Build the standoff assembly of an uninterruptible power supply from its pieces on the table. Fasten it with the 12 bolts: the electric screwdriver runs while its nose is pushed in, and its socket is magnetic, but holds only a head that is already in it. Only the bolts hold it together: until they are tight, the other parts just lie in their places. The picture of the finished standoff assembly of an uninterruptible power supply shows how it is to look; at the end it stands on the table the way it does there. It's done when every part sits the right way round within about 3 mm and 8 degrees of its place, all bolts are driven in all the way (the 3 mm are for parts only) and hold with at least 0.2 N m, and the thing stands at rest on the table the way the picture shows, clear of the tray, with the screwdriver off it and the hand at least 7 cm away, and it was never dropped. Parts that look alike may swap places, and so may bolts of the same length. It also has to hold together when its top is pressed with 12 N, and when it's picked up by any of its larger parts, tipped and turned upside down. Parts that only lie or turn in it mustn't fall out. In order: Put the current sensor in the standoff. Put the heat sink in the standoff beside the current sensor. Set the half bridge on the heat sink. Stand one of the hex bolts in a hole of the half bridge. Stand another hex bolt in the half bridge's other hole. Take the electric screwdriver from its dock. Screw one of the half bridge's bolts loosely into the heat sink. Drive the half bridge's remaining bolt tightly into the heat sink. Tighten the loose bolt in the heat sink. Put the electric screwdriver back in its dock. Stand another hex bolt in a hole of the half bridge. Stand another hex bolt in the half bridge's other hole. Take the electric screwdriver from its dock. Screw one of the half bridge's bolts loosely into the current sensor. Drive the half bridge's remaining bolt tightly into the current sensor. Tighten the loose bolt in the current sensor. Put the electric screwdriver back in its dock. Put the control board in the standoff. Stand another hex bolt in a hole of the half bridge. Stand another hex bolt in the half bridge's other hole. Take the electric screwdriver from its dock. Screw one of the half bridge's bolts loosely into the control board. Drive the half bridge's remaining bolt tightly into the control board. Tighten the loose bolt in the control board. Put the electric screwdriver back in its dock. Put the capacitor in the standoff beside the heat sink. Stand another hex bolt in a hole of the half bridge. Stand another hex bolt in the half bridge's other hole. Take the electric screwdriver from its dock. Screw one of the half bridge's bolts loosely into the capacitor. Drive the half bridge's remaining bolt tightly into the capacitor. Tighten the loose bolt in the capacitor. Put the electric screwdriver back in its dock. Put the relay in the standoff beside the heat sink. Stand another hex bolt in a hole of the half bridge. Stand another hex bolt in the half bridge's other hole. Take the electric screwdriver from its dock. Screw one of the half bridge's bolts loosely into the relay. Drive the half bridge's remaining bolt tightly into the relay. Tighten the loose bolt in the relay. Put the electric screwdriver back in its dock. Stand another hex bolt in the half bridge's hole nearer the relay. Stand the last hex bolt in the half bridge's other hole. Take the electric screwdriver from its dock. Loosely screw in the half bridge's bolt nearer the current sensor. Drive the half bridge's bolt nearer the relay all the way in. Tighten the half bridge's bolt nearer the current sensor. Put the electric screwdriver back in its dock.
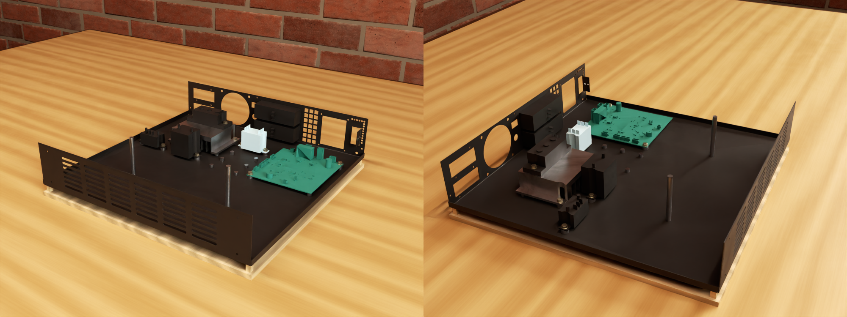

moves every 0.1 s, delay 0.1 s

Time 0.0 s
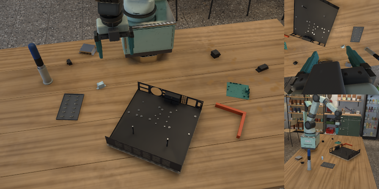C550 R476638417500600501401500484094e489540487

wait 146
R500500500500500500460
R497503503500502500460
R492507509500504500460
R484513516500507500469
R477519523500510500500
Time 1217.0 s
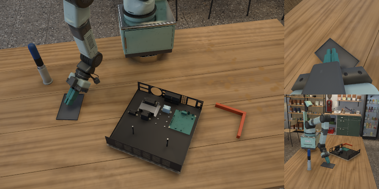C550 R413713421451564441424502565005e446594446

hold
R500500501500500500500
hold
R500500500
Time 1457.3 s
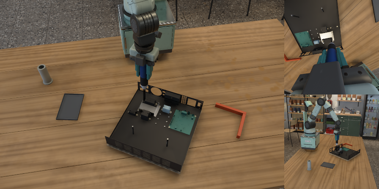C550 R500671422498600497408499540032e482548471

R500502501
hold
hold
hold
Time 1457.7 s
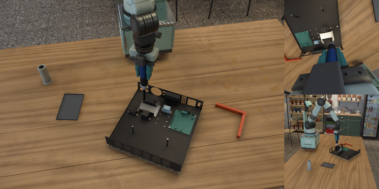C550 R499671422498600497408499540032e482548471

hold
hold
hold
hold
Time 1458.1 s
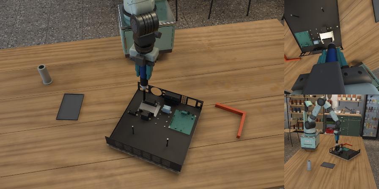C550 R499671422498600497408499539032e482548471

hold
hold
hold
hold
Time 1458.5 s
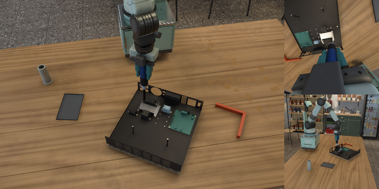C550 R499671422498600497408499539032e482548471

hold
hold
hold
hold
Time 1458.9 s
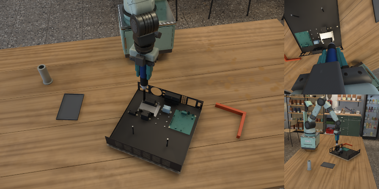C550 R499671422498600497408499539032e482548471

hold
R500499500
R500497500
R501497501
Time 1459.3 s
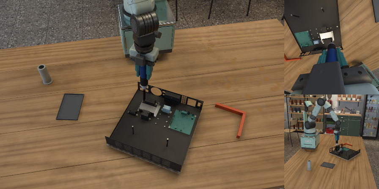C550 R499670422498600497408499539032e482548471

R501495500
R501494500
R500494500
R500494500
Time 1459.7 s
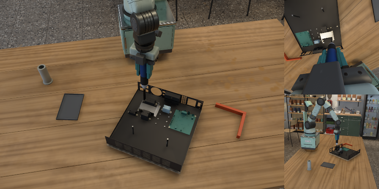C550 R500669422498600497408499540032e482547472

R500495500
hold
hold
hold
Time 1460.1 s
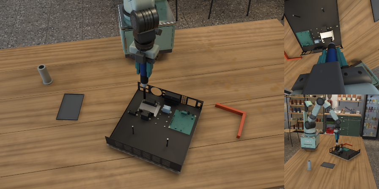C550 R500668422498600497408499540032e482547473

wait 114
R499500500
R498502501
R498503501
R500502500
R501501500
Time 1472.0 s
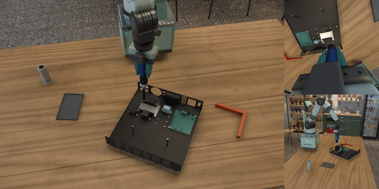C550 R499669422498600497408499540032e482547473

R501501500
hold
R501500499
R501500499
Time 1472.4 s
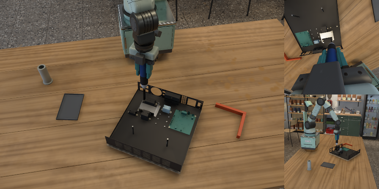C550 R499669422498600497408499540032e482548472

R500501500
R500501500
R500501500
hold
R501501500
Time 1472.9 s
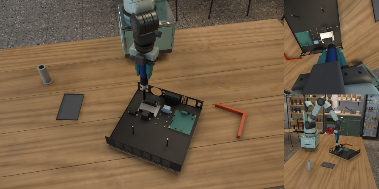C550 R500670422498600498408499540032e482548471

R501501501
R501501502
R499501502
R498501502
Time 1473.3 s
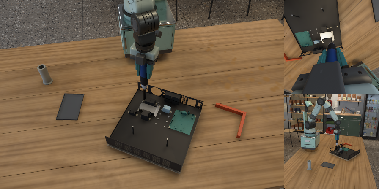C550 R500670422498600497408499540032e483548472

R498501501
R498501499
R499501498
R500501498
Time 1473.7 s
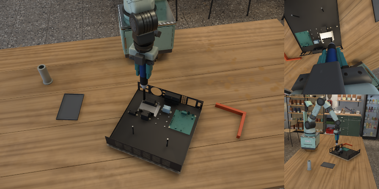C550 R499670422499600497408500540032e482548472

R501501498
R502501499
hold
R500501501
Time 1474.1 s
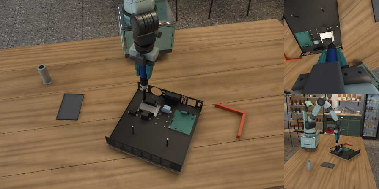C550 R500670422498600498408499540032e482548471

R500501501
R500501501
R500504501
R500505501
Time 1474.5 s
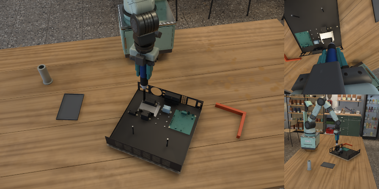C550 R500670422498600497408499540032e483548471

R501504500
hold
R500503501
R500503501
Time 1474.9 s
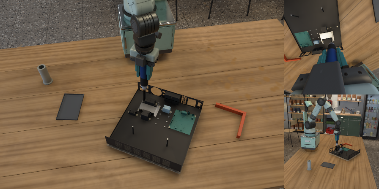C550 R500671422498600497408499539032e483548470

hold
hold
hold
hold
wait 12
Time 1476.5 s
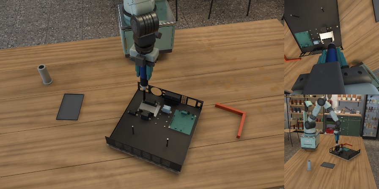C550 R500671422498600497408499540032e483548470

hold
hold
hold
hold
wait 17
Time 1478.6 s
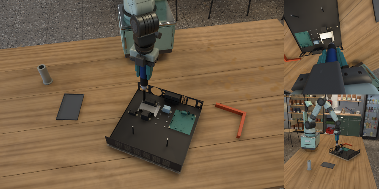C550 R500671422498600497408499540032e483548470

hold
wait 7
R500502501
R500501501
R500499500
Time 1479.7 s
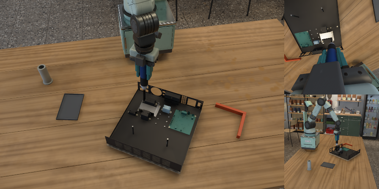C550 R500671422498600497408499540032e483548471

R500497500
R500496500
R500495501
R499493501
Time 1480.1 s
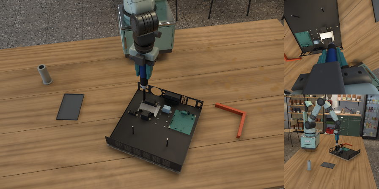C550 R499670422498600497408499540032e482548471

R497492501
R497492501
R498492501500501500500
R496488502500502500500
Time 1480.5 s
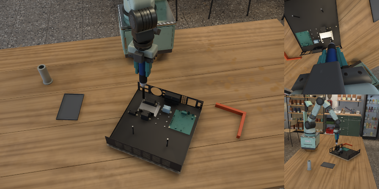C550 R498667422498600498408499540032e482546474

R491484503500503500500
R477483508500508500500e493492520
R463486513500514500500
R456489515500517500500
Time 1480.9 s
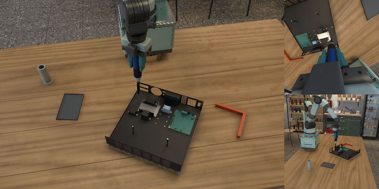C550 R491661425498600498413500549032e481543480

R453491516500518500500
R452492517501518500500
R452492516501518500500
R451491516500519500500
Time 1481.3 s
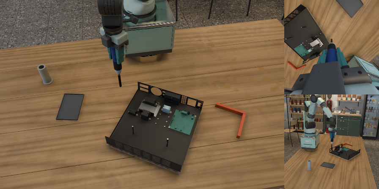C550 R471657432498600499429500570032e478541489

R452492517500518500500
R453493517500518500500
R452493516500518500500
R451493516500519500500
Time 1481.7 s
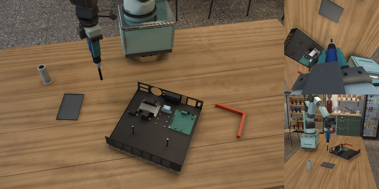C550 R449654440499600499452500588032e475540494

R452493516501518501500
R452493516501518501500e484503505
R453492517500518500500
R453492517500518500500
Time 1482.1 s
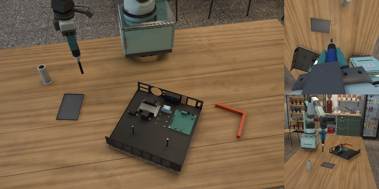C550 R428651447498600500478499598032e468541496

R452492516500518501500
R452493517500519501500
R453493516500518501500
R453492516500518501500
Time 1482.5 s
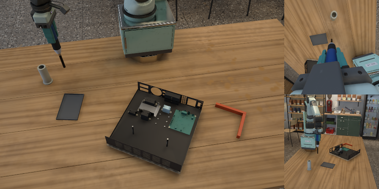C550 R407648454498600501506499600032e461543497

R453492516500518500500
R456493515500517500500
R460495514500515501500
R470503511500511501500
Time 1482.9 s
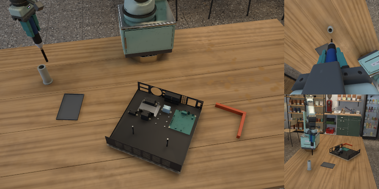C550 R387645461498600502532499595032e452548496

R480513507500508500500e483511500
R489518504500505500500
R494519502
R497519500500501501500
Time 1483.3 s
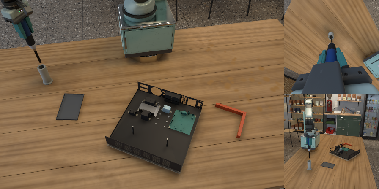C550 R379651464498600502542499591032e444553496

R498521500
R500520500
R501521500
R500520500
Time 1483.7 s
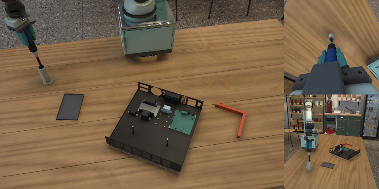C550 R379660464498600502543499590032e441556494

R500520500
R500520500
R500521500
R500520500
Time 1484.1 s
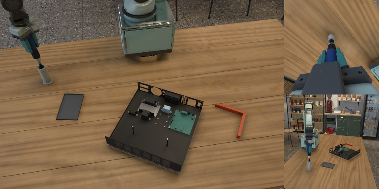C550 R378671464498600502543499590032e437560492

R500519500
R500515500
R500511500
R499509500
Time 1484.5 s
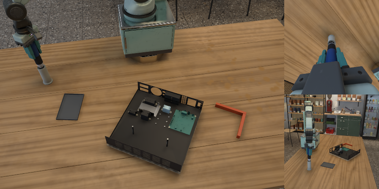C550 R379679464498600502543500590032e433564490

R499507500
R500504500
hold
hold
